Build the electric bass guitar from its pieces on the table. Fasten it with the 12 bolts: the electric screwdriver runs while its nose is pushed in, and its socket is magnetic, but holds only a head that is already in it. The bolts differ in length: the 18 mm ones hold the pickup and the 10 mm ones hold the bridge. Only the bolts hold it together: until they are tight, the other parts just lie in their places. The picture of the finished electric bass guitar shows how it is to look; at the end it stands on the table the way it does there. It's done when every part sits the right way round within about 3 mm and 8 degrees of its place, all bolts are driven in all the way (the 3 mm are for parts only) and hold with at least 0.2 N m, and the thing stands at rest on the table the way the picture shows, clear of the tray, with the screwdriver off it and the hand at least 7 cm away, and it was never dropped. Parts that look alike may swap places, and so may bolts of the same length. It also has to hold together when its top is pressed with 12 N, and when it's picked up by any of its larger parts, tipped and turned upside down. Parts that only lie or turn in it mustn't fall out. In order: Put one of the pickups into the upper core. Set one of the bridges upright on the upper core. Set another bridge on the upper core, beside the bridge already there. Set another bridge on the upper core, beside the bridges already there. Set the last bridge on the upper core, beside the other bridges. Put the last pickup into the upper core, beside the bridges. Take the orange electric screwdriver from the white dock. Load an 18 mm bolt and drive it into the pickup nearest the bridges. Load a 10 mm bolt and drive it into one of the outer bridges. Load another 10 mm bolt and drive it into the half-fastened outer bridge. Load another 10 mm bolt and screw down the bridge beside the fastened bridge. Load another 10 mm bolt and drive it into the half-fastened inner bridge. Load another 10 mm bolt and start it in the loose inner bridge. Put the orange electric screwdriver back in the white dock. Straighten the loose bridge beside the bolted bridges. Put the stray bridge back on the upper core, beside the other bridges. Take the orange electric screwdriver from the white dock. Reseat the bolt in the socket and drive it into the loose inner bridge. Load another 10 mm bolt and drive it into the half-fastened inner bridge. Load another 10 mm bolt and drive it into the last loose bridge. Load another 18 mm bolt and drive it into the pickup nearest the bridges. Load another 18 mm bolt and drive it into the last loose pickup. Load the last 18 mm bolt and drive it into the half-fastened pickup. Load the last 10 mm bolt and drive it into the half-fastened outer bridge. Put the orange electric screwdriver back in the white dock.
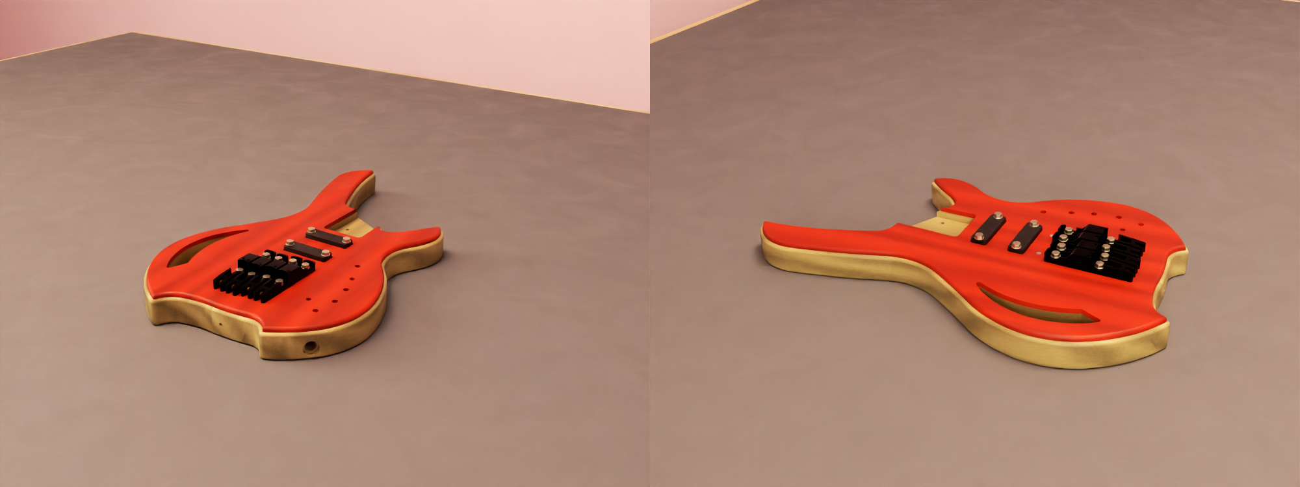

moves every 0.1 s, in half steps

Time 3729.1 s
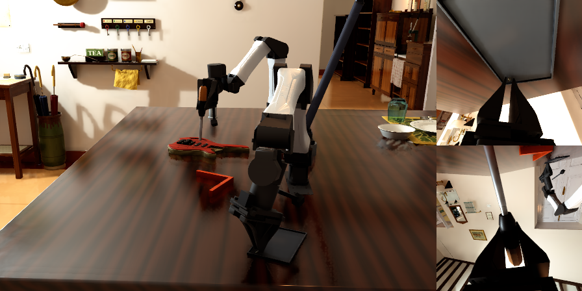C517 R486588639471504404596509472027 L527628459468593480555501416012

L497502498
hold
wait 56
L497500498501498503497
hold
hold
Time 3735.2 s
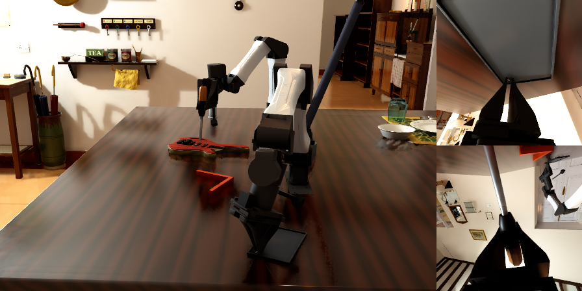C517 R486588639471504404596509472027 L527628459468593480555501417009

L496500499501498503497
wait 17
L497500501
L499496502
L502494504
L503492507
L505492506
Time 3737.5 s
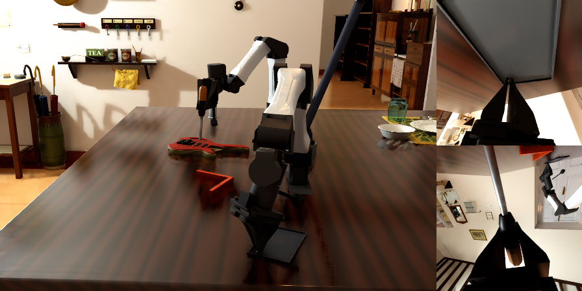C517 R486588639471504404596509472027 L527628460468593480555501417006

L508494506
L512494508
L516496511
L517494514
L518494513
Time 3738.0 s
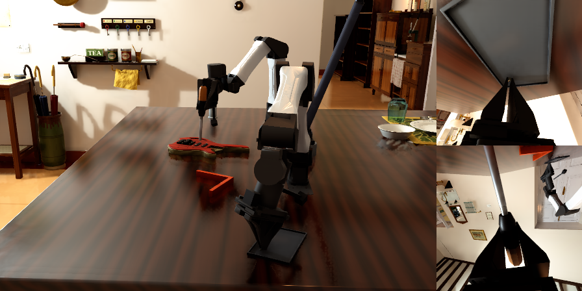C517 R486588639471504404596509472027 L530628462468593481557503418006

L516494511
L518496510
L516496511
L516496509
L513496509
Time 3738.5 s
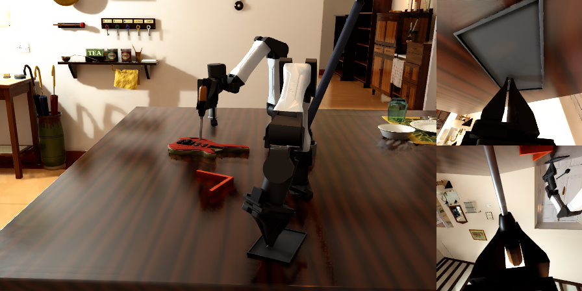C517 R486588639471504404596509472027 L534628465468593481557503418006

L511496505
L509498504
L506498502
L503496499496504502508
hold
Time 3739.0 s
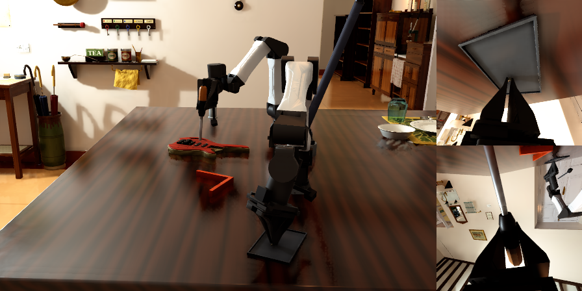C517 R486588639471504404596509472027 L536628467468593481557503418014

hold
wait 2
L497494498
L501492506499500497500
L507486517508498488500
L515478527519494476500
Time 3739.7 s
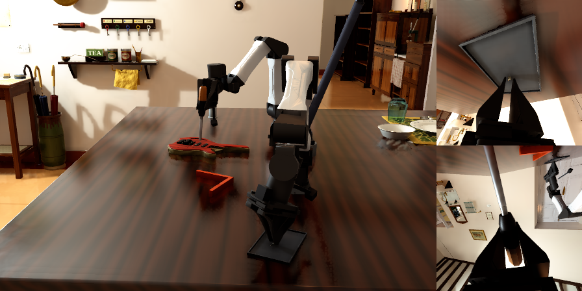C517 R486588639471504404596509472027 L536627468468593481556502417014

L521464529530492460500
L521464526538492449500
L517476521541494441500
L512494518539496444500
L506518516531498456500
